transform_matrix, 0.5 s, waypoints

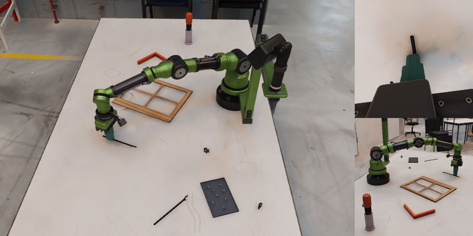R 542 282 18, 0 0 -100, -35 -94 0, 0. Camera 219 1229 1043, 3 -72 -69, -100 -4 -1
matrix: 0.936 -0.351 -0.003 0.542 -0.351 -0.936 0.002 0.282 -0.003 -0.001 -1.000 0.018; gripper: 0.000

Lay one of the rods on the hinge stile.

matrix: 0.936 -0.351 -0.003 0.508 -0.351 -0.936 0.004 0.292 -0.004 -0.002 -1.000 0.037; gripper: 0.030
